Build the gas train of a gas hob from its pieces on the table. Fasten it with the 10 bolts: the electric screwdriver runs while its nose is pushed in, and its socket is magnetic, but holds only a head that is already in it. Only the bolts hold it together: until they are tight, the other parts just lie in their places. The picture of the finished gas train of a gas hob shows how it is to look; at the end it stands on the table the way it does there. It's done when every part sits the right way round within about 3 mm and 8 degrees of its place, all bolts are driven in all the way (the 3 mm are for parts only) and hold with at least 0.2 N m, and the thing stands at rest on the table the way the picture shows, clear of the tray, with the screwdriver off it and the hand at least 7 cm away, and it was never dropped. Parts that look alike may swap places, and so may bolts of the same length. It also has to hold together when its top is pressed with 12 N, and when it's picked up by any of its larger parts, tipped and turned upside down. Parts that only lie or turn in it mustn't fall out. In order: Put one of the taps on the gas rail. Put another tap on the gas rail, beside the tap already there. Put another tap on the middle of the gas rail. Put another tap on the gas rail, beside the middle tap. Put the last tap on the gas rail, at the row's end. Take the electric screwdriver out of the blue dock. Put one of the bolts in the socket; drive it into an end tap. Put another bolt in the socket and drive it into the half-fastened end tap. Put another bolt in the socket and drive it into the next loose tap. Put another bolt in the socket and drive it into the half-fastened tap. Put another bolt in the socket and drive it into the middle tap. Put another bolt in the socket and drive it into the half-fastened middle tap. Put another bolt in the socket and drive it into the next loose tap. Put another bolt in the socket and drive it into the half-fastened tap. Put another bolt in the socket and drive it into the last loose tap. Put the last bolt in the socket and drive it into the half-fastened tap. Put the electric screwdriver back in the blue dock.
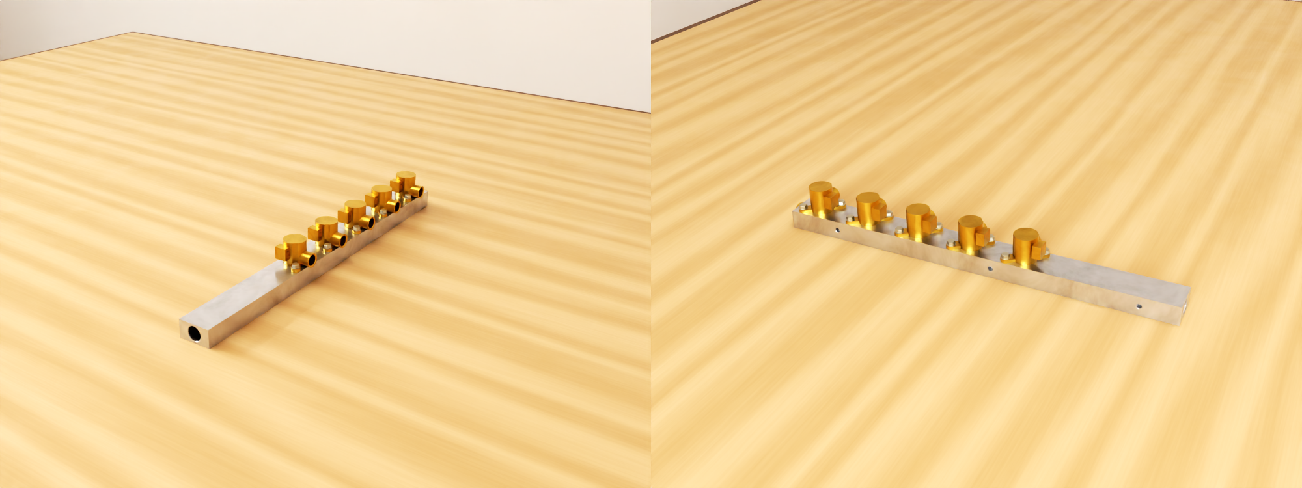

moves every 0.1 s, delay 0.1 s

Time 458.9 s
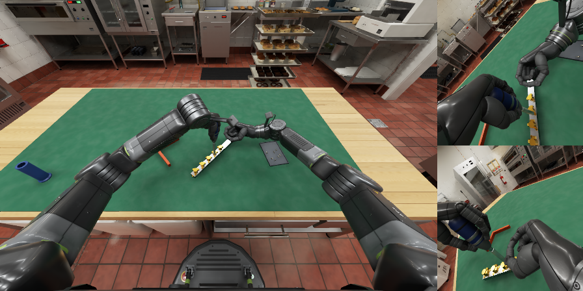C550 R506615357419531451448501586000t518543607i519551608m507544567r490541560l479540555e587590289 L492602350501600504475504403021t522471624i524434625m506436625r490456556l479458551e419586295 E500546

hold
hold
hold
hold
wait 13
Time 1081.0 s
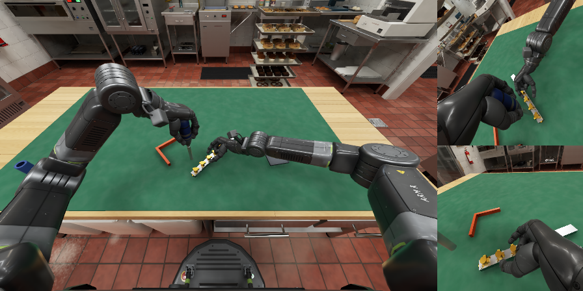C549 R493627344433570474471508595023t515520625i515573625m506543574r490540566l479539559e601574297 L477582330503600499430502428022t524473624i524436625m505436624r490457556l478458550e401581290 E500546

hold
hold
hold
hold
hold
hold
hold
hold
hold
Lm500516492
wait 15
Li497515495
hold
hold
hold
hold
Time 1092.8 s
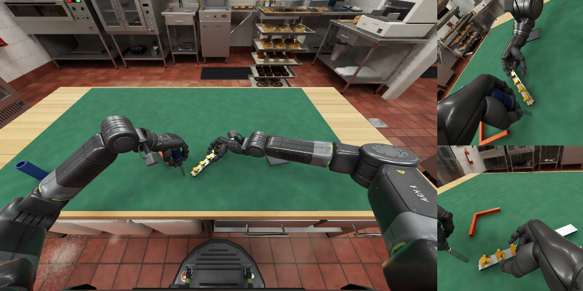C549 R493627344433570474471508595023t515520625i515573625m506543574r490540566l479539559e601574297 L465610327504600499430502428023t523473624i523436625m505436624r490457556l478458550e389592268 E500546

L501505499
L500501499
hold
hold
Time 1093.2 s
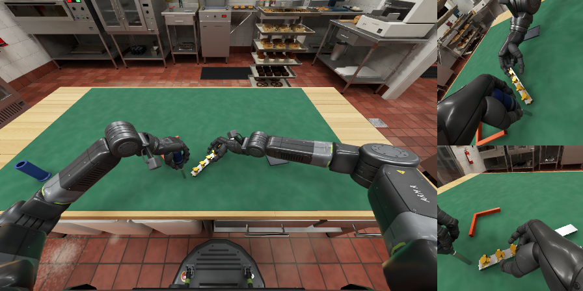C549 R493627344433570474471508595023t515520625i515573625m506543574r490540566l479539559e601574297 L465613327504600499430502428023t523473624i523436625m505436624r490457556l478458550e388594267 E500546

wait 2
L501498499
L501499499
L501500499t497467487
L501501499
L501501499
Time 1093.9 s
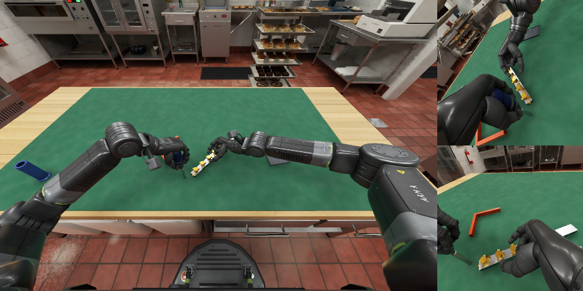C549 R493627344433570474471508595023t515520625i515573625m506543574r490540566l479539559e601574297 L465613327504600499430502428023t523473624i523436625m505436624r490457556l478458550e389594267 E500546

hold
L500499499
L500499499
L500499500
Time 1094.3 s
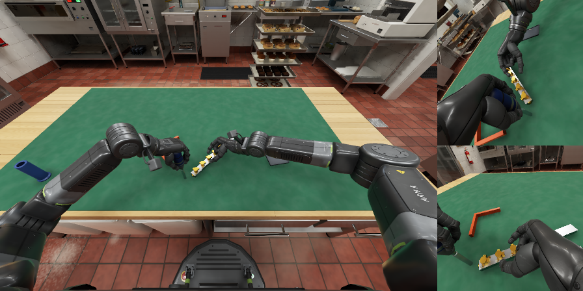C549 R493627344433570474471508595023t515520625i515573625m506543574r490540566l479539559e601574297 L465614327504600499430502428023t523473624i523436625m505436624r490457556l478458550e388594266 E500546

L501500500
Lm501517492
L501500499
hold
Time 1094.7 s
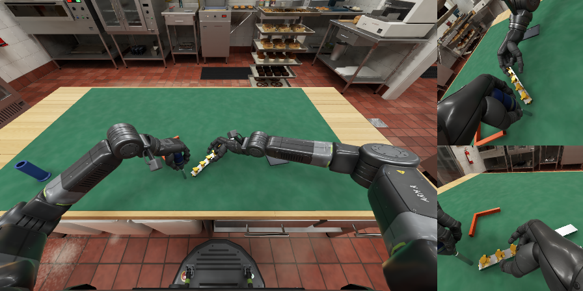C549 R493627344433570474471508595023t515520625i515573625m506543574r490540566l479539559e601574297 L465615327504600499430502428023t523474624i523436625m506436624r490457556l478458550e389594266 E500546

L500500499i498514495m500516492
L500498499
hold
Lt498467487m499517492
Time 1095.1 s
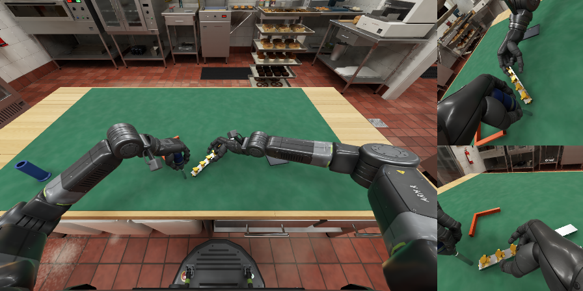C549 R493627344433570474471508595023t515520625i515573625m506543574r490540566l479539559e601574298 L465615327504600499430502428023t523474624i523436625m507436624r490457556l478458550e389594266 E500546

hold
hold
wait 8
Lt499467487
hold
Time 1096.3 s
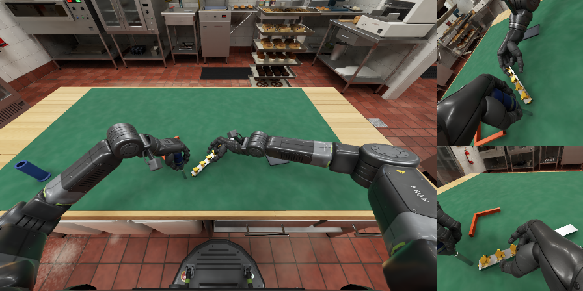C549 R493627344433570474471508595023t515520625i515573625m506543574r490540566l479539559e601574297 L465615327504600499430502428023t523474624i523436625m506436624r490457556l478458550e389594266 E500546

L501499499t499481495i499508498m499510496
Lt499498500i500501500m500501500
Lt500501500i500499500m500499500
Lt500501500i500498500m501498500
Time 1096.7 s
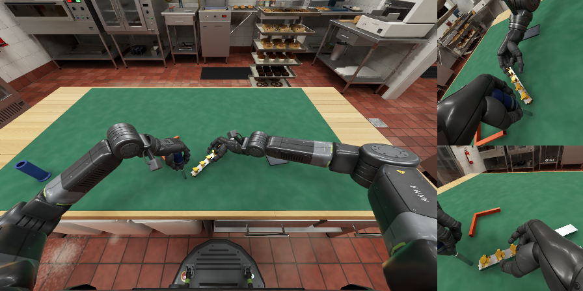C549 R493627344433570474471508595023t515520625i515573625m506543574r490540566l479539559e601574297 L465614327504600499430502428025t524476625i523435625m506435625r490457556l478458550e389594266 E500546

Lt499501500i500498500m501498500
Lt499502500i500497500m500498500
Lt499503499i500497500m500496500
Lm500497500
Lt498501500m500499500r500501502l500501501
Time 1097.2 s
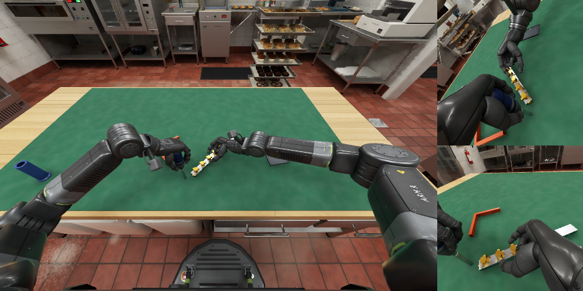C549 R493627344433570474471508595023t515520625i515573625m506543574r490540566l479539559e601574298 L465615327504600499430502428033t523479624i523431625m506431625r490457556l478458550e389594266 E500546

Lt495499500i500499500r500504504l501503503
L500498499t494498500m500500501r500501505l501501504
L500498499501500501500t495498500r500501503l501501506
L500498499501500502500m500499500r500500502
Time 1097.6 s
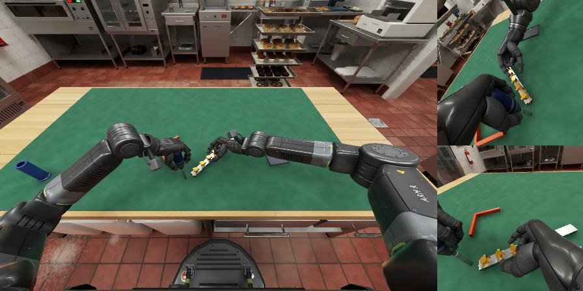C549 R493627344433570474471508595023t515520625i515573625m506543574r490540566l479539559e601574298 L465614327504600499430502428033t519479624i523430625m506431625r490460559l478460553e389594266 E500546

L501499499501500503500t498498500r500500502l500501504
L501499499501500502500r500500502
L501500499r500500502
Lt499499500r500500502
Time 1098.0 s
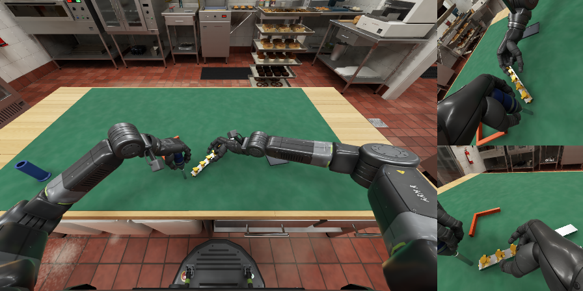C549 R493627344433570474471508595023t515520625i515573625m506543574r490540566l479539559e601574298 L465614327501600500430501428033t516478624i523430625m506430625r490459563l478461559e389594267 E500546

Lr500500502
Lt498500500i501502500m500502500r500500503l501500501
Lt499500500i501505500m500504500
Lm500504500
Li500505500m500505500
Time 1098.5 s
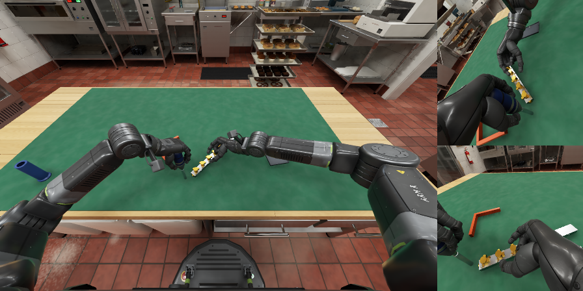C549 R493627344433570474471508595023t515520625i515573625m506543574r490540566l479539559e601574298 L465615327501600501430501428031t515478624i524432625m506431625r490459566l479461559e389594267 E500546

Li500501500m500505500
Lt500497500i499502500m500501500
Lt501489498i499504499m500502499r500500498l500500499
Lt501482496i499507498m500504498r500500497l500500497
Lt501481495i499509497m499507497
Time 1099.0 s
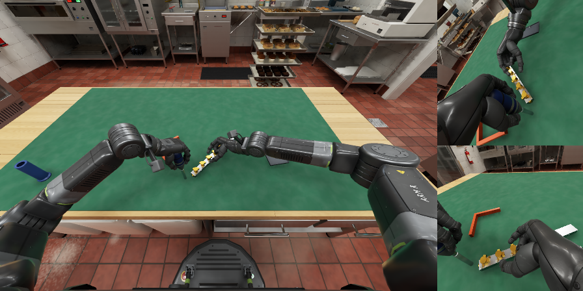C549 R493627344433570474471508595023t515520625i515573625m506543574r490540566l479539559e601574298 L465615327501600501430501428028t515477624i524435626m506434625r490459565l479461559e389594267 E500546

Lt501481495i499510497m499508497r500500497l501500497
Lr500500497l501499497
hold
Lr500500497l500500498
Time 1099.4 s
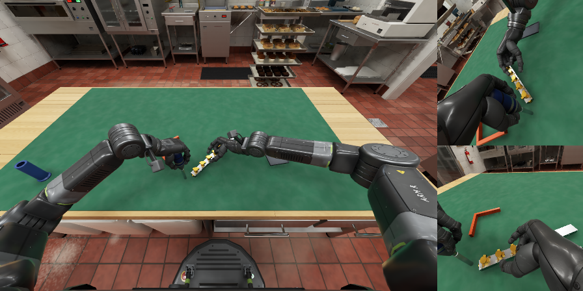C549 R493627344433570474471508595023t515520625i515573625m506543574r490540566l479539559e601574298 L465615327501600500430501428026t515476624i524436625m506435625r491459561l479460554e389594267 E500546

Ll500500498
Lr499500497l500500498
Ll500499498
Lr500499498
Ll500499499
Lr500499499
Lr499499499l500499499
Lt502475493i498513496m500511496
L500497499t503466488i497517494m500515494r500499499
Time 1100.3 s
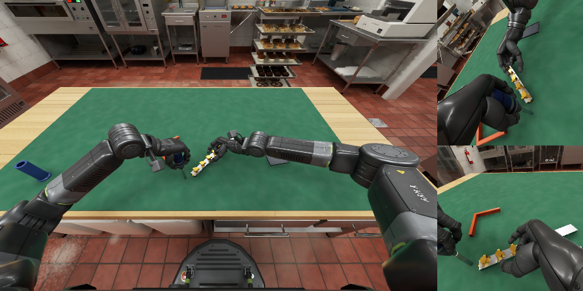C549 R493627344433570474471508595023t515520625i515573625m506543574r490540566l479539559e601574298 L465615327501600500430501428026t515476624i524436625m506435625r490458557l479459551e389594267 E500546

L500494499r500499499
L501487499t504465487i497518494m499516493
L501479500
L502470500
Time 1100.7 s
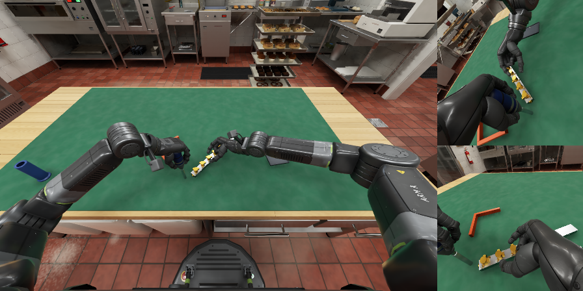C549 R493627344433570474471508595023t515520625i515573625m506543574r490540566l479539559e601574297 L465612327501600501430501428025t514475624i524436625m506435625r490457556l478458551e389593269 E500546

L501465500
L500460500
L499460500
L500464500
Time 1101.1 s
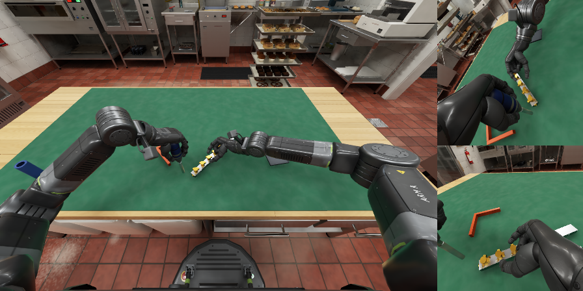C549 R493627344433570474471508595023t515520625i515573625m506543574r490540566l479539559e601574297 L465600327501600501430501428025t515475624i525436626m505435625r490457556l478458551e390589273 E500546

L500470500
L500479499
L501486499
L501493499
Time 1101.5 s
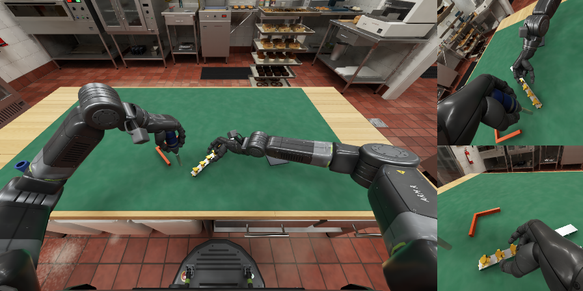C549 R493627344433570474471508595023t515520625i515573625m506543574r490540566l479539559e601574297 L465588327501600501430501428025t515475624i525436626m505435625r490457556l478458551e391583279 E500546

hold
hold
Lt504466487
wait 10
Ri500502500 Li496519493
Rt499493501i499510502
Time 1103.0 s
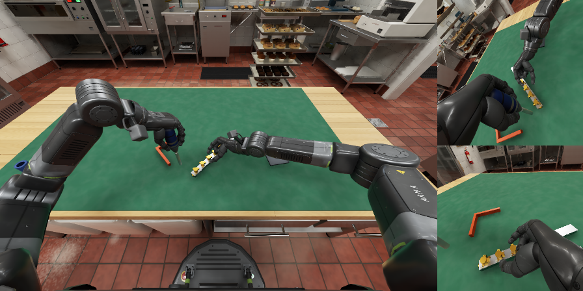C549 R493627344433570474471508595024t515520625i515574625m506543574r490540566l479539559e601574297 L465587327501600501430501428025t515475624i524436626m505435625r490457556l478458551e391583280 E500546

Rt499481501i499521501
Rt500473499i500527498
Rt501475498i501521497 Li498519493
Ri501512497
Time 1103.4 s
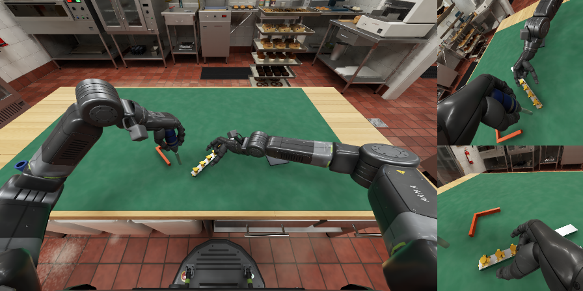C549 R493627344433570474471508595057t515499625i514598625m506543574r490540566l479539559e601574297 L465587327501600501430501428025t515475624i523436626m505436625r490457556l478458551e391583280 E500546

hold
hold
hold
hold
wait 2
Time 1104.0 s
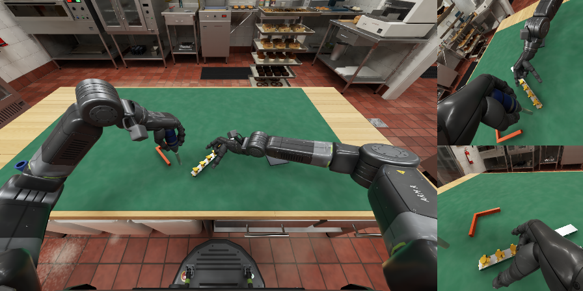C549 R493627344433570474471508595069t516488623i515601625m506543574r490540566l479539559e601574297 L465587327501600501430501428025t515475624i524436626m505436625r490457556l478458551e391583280 E500546

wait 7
Rt500504501i500499500
R504499500501498499500t500512501i500494500
R510500501503495498500t500515501i500490500
R519500503505491497500t499513496
R527501505507488496500t499511490i500491491
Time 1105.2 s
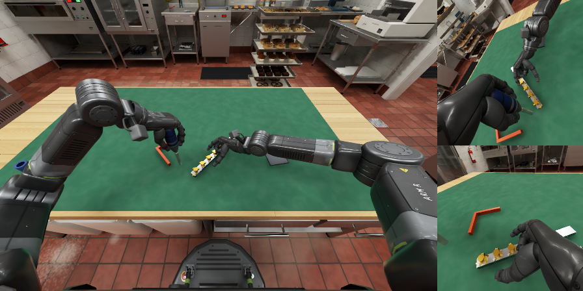C549 R497627345437572472465506594049t516503624i515591626m506543574r490540566l479539559e602570298 L465587327501600501430501428025t515475624i524436626m505436625r490457556l478458551e391583280 E500546

R534501508509484495500t500512483i500489484e514504489
R540502509510481494500t501510486i501489483e514524482
R545502508510479494500t501512491i501490490
R548501508512477493500t501511497i501490497
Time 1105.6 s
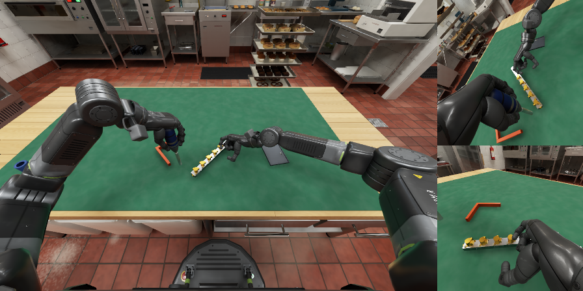C549 R513628348450580468444498583028t516517607i516577608m506543574r490540566l479539559e608575292 L465587327501600501430501428025t515475624i524436626m505436625r490457556l478458551e391583280 E500546

R550501508513475492500t501511499i501489499
R550502508514475492500t501508500i502488500
R551503509514475492500i501490500
R552503509513474492500t500503500i500495500
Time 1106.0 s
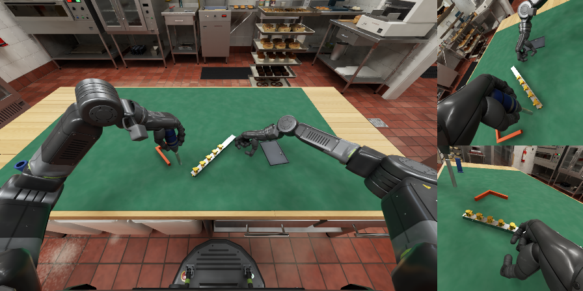C550 R530628349469590470420492559010t517528607i518563608m506543574r490540566l479539559e605575285 L461585324501600501430501429025t515475624i524436626m505436625r490457556l478458551e387581276 E500546

R552502510513474491500t500505500i500497500 Lm500515494
R550501509513475492500t500498499i501497499e496491507 Li496519493
R550502508514475491500t501503497i502491496m500500498r500500498l500500498
R551502507514475491500t501510494i503486492m500500497r500500497
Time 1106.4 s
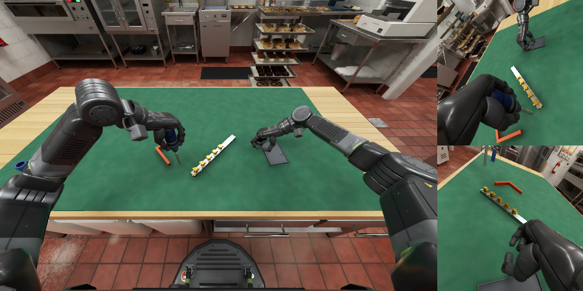C550 R551629353488597480404494526005t518530606i519558607m506543574r490540566l479539559e604572287 L461585324501600501430501429025t515475624i523436626m505435625r490457556l478458551e387581276 E500546

R551503507513474491500t502516493i503485491m500500497r500500497l501500497
R547506507512477492500i501492496m500500497r500500497
R539509506510480493500t499497503i497510506m500500503r500500502l500500502 Lm500515493
R529512504508485495500m500500502r500500502
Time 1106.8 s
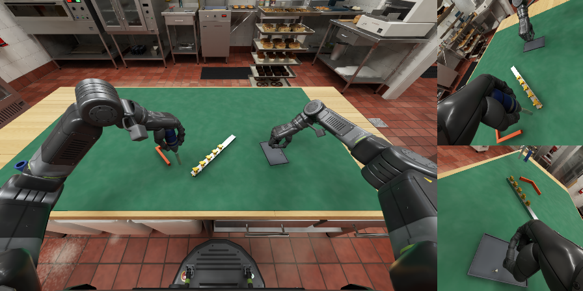C550 R571632357503600495400502495000t518539603i520551604m506543571r490540563l479539557e602571289 L461585324501600501430501429025t515475624i523436626m505435625r490457556l478458551e387581276 E500546

R519512503506490496500t499495504m500500502r500501503
R510511502503495498500t500497502m500500501r500500502
R504509500t500499501i500501500
hold
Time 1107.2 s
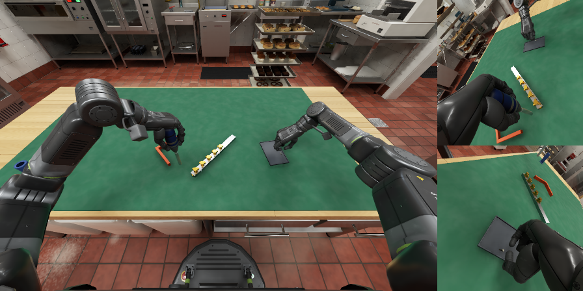C550 R576637358506600501401506485002t517534606i518559608m506543574r490540566l479539559e599572291 L461585324501600501430501429025t515475624i523436626m505436625r490457556l478458551e387581276 E500546

hold
R500499499
Lt503466487
hold
hold
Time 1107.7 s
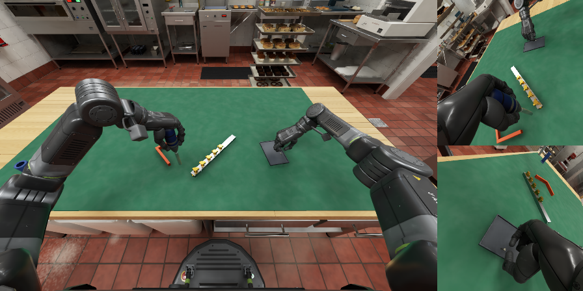C550 R577638358506600501401506485002t517534606i518560608m506543574r490540566l479539559e599572291 L461585324501600501430501429025t514475624i523436626m505435625r490457556l478458551e387581276 E500546

hold
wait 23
R500500498 Lt503466487
R499502498
R499504497
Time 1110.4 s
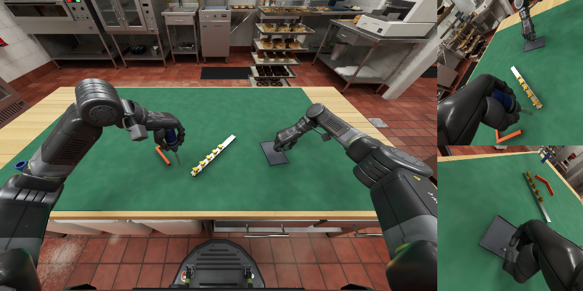C550 R576638358506600501401506485002t517534606i518560608m506543574r490540566l479539559e600572291 L461585324501600501430501429025t514475624i523436626m505435625r490457556l478458551e387581276 E500546

R499505497
R500505497
R500504498
R500504498
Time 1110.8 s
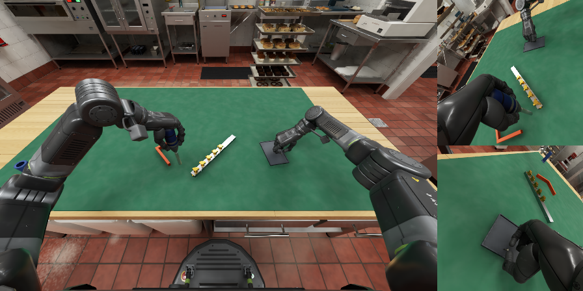C550 R576641357506600501401506485002t517534606i518560608m506543574r490540566l479539559e599574290 L461585324501600501430501429025t514475624i523436626m505435625r490457556l478458551e387581276 E500546

R499504498
R499505498
R499505499
R500505499
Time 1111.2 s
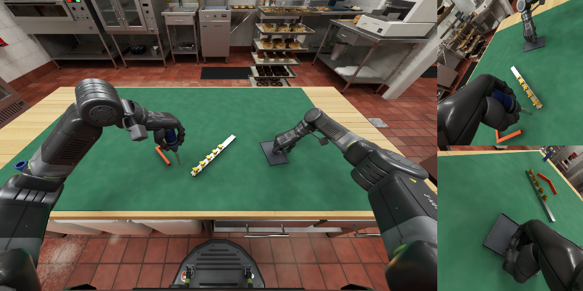C550 R576643357506600501401506485002t517535606i518560608m506543574r490540566l479539559e599575290 L461585324501600501430501429025t514475624i523436626m505435625r490457556l478458551e387581276 E500546

R500499499
hold
hold
Rt500499501
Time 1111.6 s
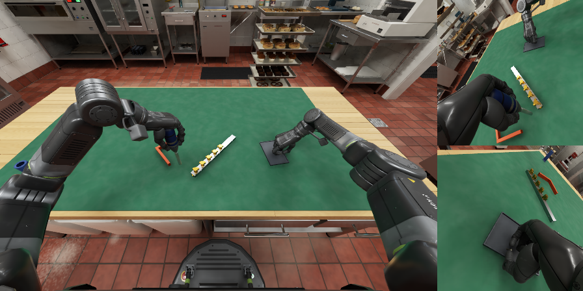C550 R576643357506600501401506485002t517535606i518560608m506543574r490540566l479539559e599575290 L461585324501600501430501429025t514475624i523436626m505435625r490457556l478458551e387581276 E500546

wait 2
Rt500499501
R500500499
R500502499
hold
Rt500501501i500498500
Rt500501500i500498499r500500499
Rt501503499i501496498m500500497r500500497l500500498
Rt500505498i501495497l501500497
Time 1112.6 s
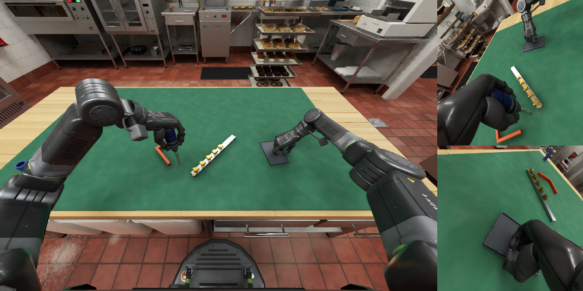C550 R576643357506600501401506485000t518536606i518558608m506543574r490540566l479539559e599575291 L461585324501600501430501429025t514475624i523436626m505435625r490457556l478458551e387581277 E500546

R499502498i501495498m500500497r500500497
Rt500503499m500500497r500500497l501501497
Rt500503499m500500497r500500497
R500501499t501504499i501496498m500500497r500500497l500500498
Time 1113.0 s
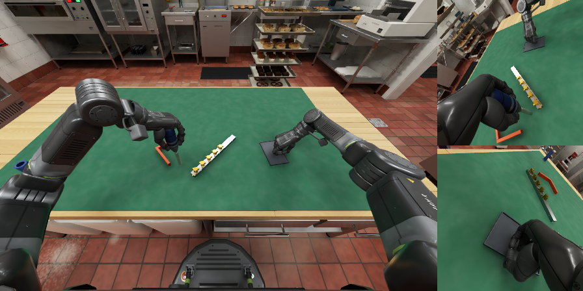C550 R576644357506600501401506485000t518538604i519556607m507543570r490540562l479540555e599575290 L461585324501600501430501429025t514475624i523436626m505435625r490457556l478458551e387581276 E500546

Rm500500497r500500497l500500498
Rm500500497l500500498
R500502499i500495498m500500497r500501498l500501498
Rm500500497
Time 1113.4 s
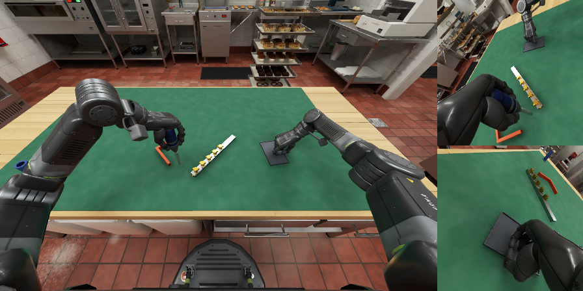C550 R576644357506600501401506485000t518539605i519556607m507543566r491540559l479540553e598575291 L461585324501600501430501429025t514475624i523436626m505435625r490457556l478458551e387581277 E500546

Rm500501498r499501498l500501499
Rr499501499l500501499
R500501498m500501499
Rm500501499r500502499
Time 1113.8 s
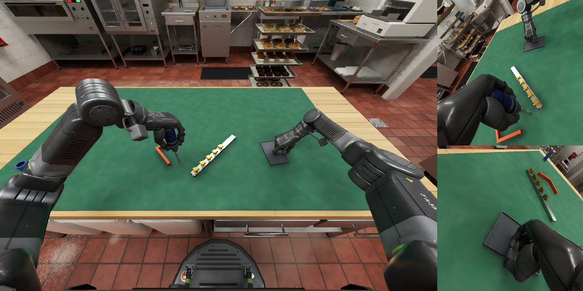C549 R580646362506600501401506485000t518538605i519555607m507544563r490541557l478542551e602577295 L465587328501600501430501428025t514475624i523436626m505435625r490457556l478458551e391583280 E500546

hold
hold
hold
Re486529495
Ri501496498
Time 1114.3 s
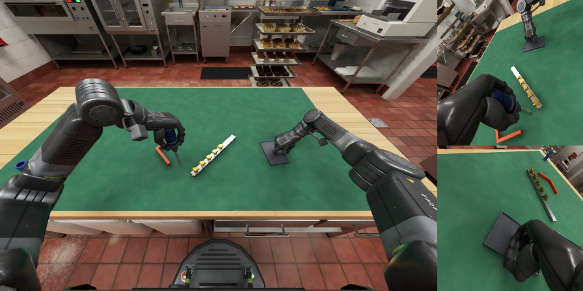C550 R576644357506600501401506485000t518538605i519555607m507545563r490543556l478542551e598577290 L461585324501600501430501429025t514475624i523436626m505435625r490457556l478458551e387581276 E500546

Rt500502499i500498499
R503501498t500499500i500501500
R502499498
R501498499t500498500i500502500
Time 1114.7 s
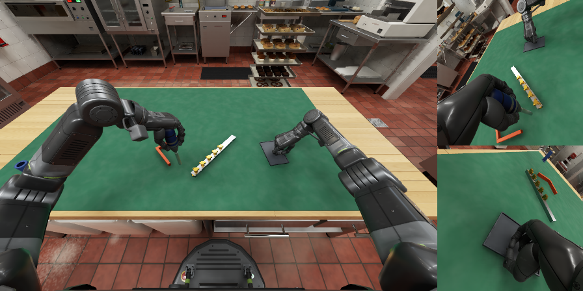C549 R580646361506600501401506485000t518538605i519556607m507545562r490543556l478542551e599584293 L465587327501600501430501428025t514475624i523436626m505435625r490457556l478458551e391583280 E500546

R501495499
R500490499
R500487499i500501500m500499503r500499502l500499501
R500486499t500499501m500498507r500497503l500499504
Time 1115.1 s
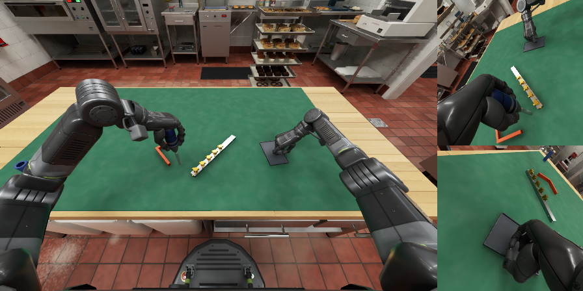C550 R576642357506600501401506485000t518537605i519557607m507545563r490543556l478542551e596582289 L461585324501600501430501429025t514475624i523436626m505435625r490457556l478458551e387581276 E500546

R500490499i500501501m500499508r500498506l500499503
Rt499499501m500499507l501499505
Ri499501501m500500505r500500503l500500503
Rr500500502l500500503
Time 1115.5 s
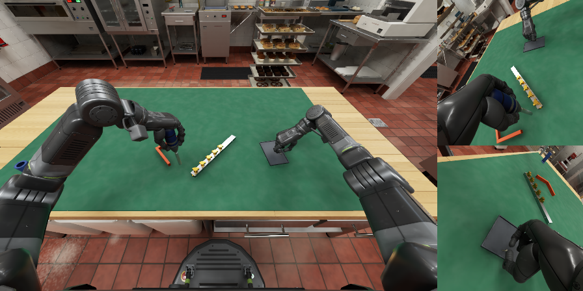C550 R576639357506600501401506485000t518535606i519558608m507543572r490540562l479540556e597581289 L461585324501600501430501429025t514475624i523436626m505435625r490457556l478458551e387581276 E500546

Rr500500502l500500502
Rr500500502
Rr500500502
Rm500501501r500500502l500499501
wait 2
